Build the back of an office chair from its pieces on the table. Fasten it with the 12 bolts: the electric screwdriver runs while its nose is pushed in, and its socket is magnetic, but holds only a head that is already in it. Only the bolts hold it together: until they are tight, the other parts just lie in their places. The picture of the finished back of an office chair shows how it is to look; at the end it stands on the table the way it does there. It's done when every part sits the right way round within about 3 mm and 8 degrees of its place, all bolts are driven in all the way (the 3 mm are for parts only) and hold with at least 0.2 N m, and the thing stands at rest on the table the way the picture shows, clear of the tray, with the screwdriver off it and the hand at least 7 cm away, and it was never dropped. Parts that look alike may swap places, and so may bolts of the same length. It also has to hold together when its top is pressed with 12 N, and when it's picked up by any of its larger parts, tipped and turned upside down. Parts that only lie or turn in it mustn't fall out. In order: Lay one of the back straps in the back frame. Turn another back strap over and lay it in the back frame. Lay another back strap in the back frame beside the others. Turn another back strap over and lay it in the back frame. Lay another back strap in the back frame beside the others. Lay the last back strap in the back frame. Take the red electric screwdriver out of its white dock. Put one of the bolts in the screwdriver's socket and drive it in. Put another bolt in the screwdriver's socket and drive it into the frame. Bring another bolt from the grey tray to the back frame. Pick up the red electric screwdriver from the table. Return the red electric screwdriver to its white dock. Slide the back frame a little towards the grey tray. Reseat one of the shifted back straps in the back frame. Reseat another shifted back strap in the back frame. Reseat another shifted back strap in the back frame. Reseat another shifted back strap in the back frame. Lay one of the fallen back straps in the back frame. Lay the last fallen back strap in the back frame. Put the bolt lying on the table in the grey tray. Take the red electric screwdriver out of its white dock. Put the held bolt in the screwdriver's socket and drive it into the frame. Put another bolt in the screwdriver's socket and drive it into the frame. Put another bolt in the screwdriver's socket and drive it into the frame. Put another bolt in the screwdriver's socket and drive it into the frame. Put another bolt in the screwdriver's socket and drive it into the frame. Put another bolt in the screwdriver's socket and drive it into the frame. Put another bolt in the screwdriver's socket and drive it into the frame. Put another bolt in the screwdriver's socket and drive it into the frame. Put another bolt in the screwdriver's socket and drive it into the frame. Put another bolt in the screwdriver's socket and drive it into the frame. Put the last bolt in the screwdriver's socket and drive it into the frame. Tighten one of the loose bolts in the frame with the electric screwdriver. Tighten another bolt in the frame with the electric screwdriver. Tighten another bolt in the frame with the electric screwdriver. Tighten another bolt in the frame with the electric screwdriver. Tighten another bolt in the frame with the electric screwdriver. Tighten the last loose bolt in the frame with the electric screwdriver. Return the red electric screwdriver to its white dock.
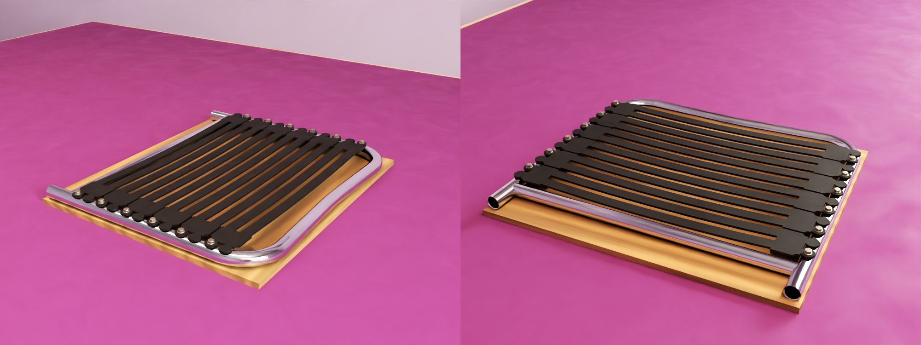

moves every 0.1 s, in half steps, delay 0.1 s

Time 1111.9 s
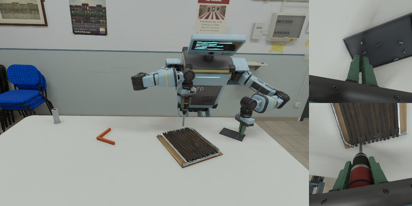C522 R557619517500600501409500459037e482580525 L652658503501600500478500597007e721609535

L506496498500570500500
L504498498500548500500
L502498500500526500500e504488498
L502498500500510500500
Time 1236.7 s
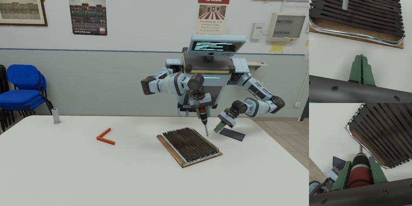C522 R575613475535593510407533519037e499582513 L606653498434573482468495595002e715618534

R524494572523534482500 L496500496492506503500
R520506555519524486500
R517510535511514493500
R514512519506508496500
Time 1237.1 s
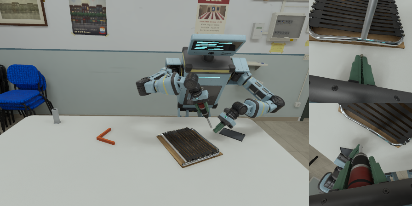C522 R580613489547587514418537544037e491586518 L604653497432570481473500596002e715617534

R511512509
R506508504
hold
hold
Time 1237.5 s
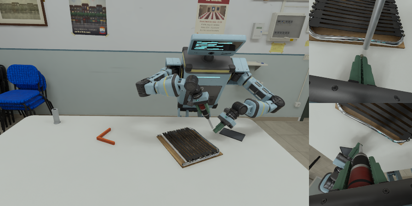C522 R582616491549586514420538547037e490588519 L605653497432570481473500596002e715617534

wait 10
R500500500
R504510500
R508518499
R508516501
R506510502 L500498500
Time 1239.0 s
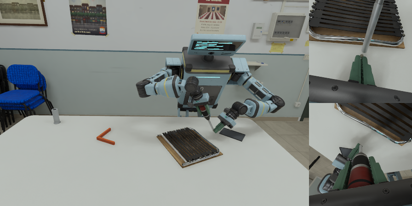C522 R583618491549586514420538546037e491589519 L605653497432570481473500596002e715617534

R504506502
R502502502496490498500
R504500502477460494500
R506500502463434489500
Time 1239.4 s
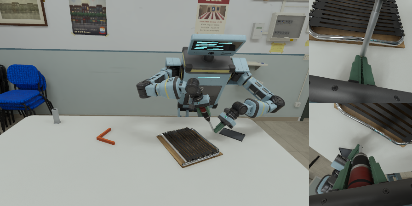C522 R584620491549586514419539543037e491590519 L605653497432571481473500596002e715617534

R506500502457424487500
R506500502455422488500 L498496500
R506500502455420488500e508502495
R506500502455420488500
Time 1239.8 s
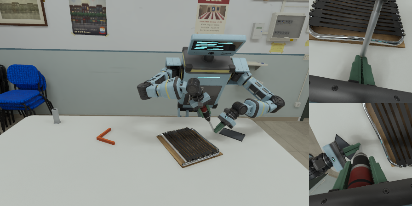C522 R585619491549586514416551482037e493592518 L605653497432571481472500596002e715617534

R506500502455422490500
R506500502457422489500
R504500500457422487500
R504502500467442489500
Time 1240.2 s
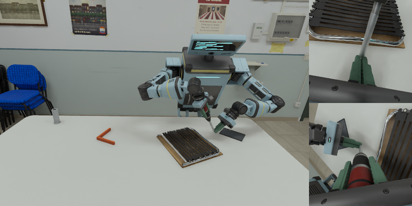C522 R586619491548587514450540424037e494593517 L605653497432571481472500596002e715617534

R502502496500502498500
R500502494529556508500
R498502494541578511500
R498504496543582513500
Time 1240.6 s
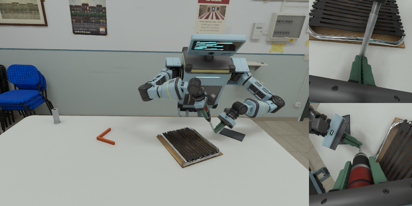C522 R587619490548586515454539420037e495594517 L605653497432571481472500596002e715617534

R496504496545582512500e494488502
R496502496543582513500
R496502498543582515500
R496504498543580515500
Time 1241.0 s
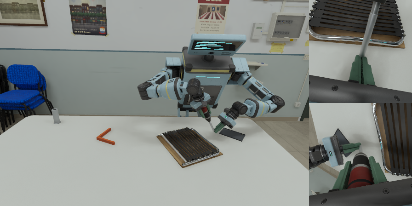C522 R585620490549586515417551477037e493592518 L605653497432571481472500596002e714617534

R496502500543580513500
R498502502531560510500
R502500502498500500500
R506498500467446493500
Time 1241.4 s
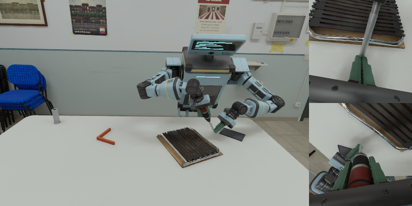C522 R584620490549586515417541538037e492591519 L605653497432571481472500596002e714617534

R508498499455424490500
R508500499453420488500e506504496
R506500500453420486500
R504500500453422486500
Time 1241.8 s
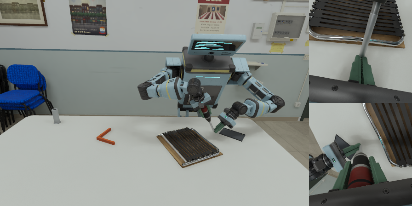C522 R585620490548586515415550483037e494592518 L605653497432571481472500596002e715617534

R504500500453420488500
R504500502453422488500
R502500504453422488500
R502500504459432489500
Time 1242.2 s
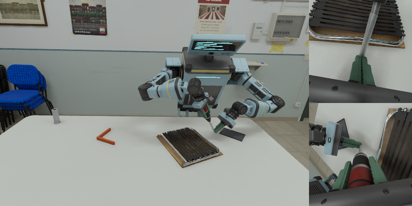C522 R586619490548586515449542425037e494593517 L605653497432571481472500596001e715617534

R502504502482470495500
R502504500498502500500
R502504500502508502500
hold
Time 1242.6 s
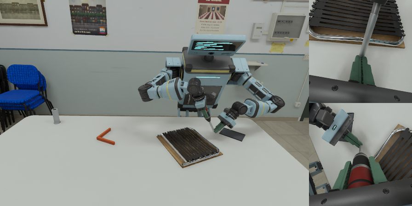C522 R587619491549586514473530409037e494595518 L605653497432571481472500596001e715617534

hold
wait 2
R500502500
hold
R500502500498500500500
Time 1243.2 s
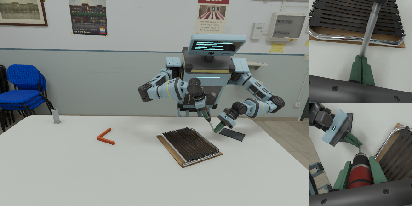C522 R587619491549586514472531409037e494595518 L605653497432571481472500596001e714617534

R498496498
R496492496
R494488496
R492486497
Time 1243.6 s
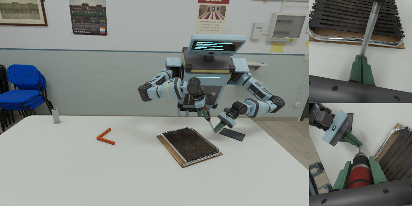C522 R586618491549586515472531409037e494594518 L604652497432570481473500596001e714617534

R494488498
hold
hold
hold
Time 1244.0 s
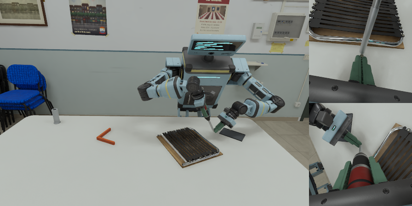C522 R585617490548587514472530409037e494593518 L604652497432570481473500596001e715617534

hold
hold
hold
hold
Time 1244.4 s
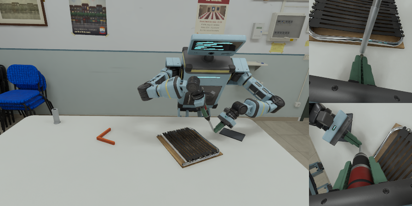C522 R585617490548586514472530409037e494593518 L604652497432570481473500596001e715617534

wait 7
R502500504
R505502508
R504504506498500500500
R502504502
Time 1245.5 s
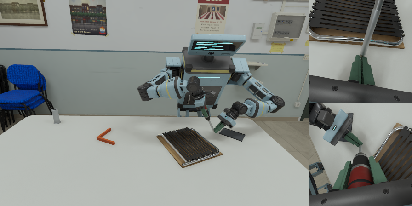C522 R586617491548587513472530409037e494594518 L604653497432570481473500596002e715617534

R500504500
R500502500506510502500e498494500
R502500500523540506500
R502500500537568509500
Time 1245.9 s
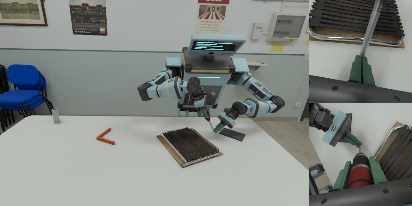C522 R586618491548587513465533412037e493594518 L605653497432571481473500596002e715617534

R502500498543578511500
R502500498545578510500
R502500498545580510500 L500498500
R502500500543580511500
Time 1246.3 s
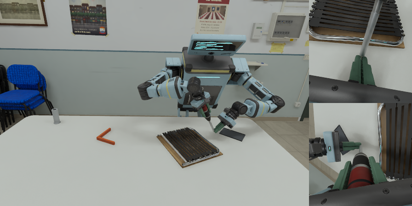C522 R586619491548587513422549461037e493592518 L605653497432571481473500596002e715617534

R500500500543578509500
R500500498543580509500e494488502
R500500498543580509500
R500498498533560507500
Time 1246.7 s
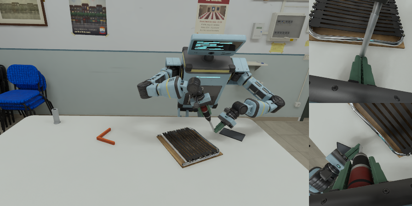C522 R585619491548587513414543529037e493590518 L605652497432570481472500596001e715617534

R502498496498500498500
R502498496467446491500
R502498496455424486500
R502498498455420486500
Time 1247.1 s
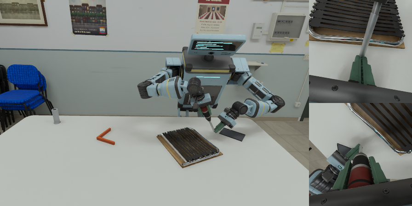C522 R585619491548587514412545517037e493590518 L605653497432570480472500596001e715617534

R502498500455422488500
R502498502453422488500
R500498502453422488500e498502502
R500498504455422488500
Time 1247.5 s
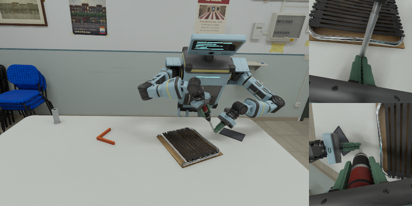C522 R586619491548587514428548450037e494592518 L605653497432570481472500596001e715617534

R500498504455422488500
R502498504465442491500
R502496502500502500500
R502496500531556508500
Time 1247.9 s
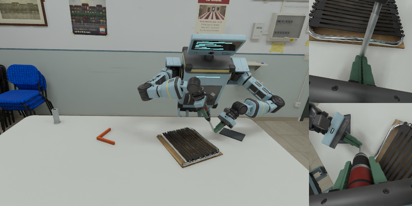C522 R586619491548587513463534414037e494593518 L605653497432571481473500596001e715617534

R502498498543576511500
R500498496545578508500
R500498496543578509500
R498498498543580509500e492488501
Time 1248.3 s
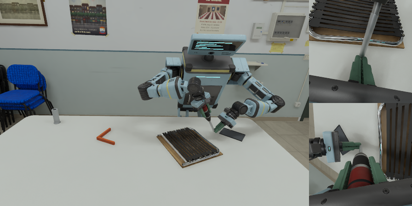C522 R586619491548587513422549461037e494592518 L605652497432570481473500596002e715617534

R498500498543580509500
R496498498543580509500
R496496498543580509500
R498498500537568507500
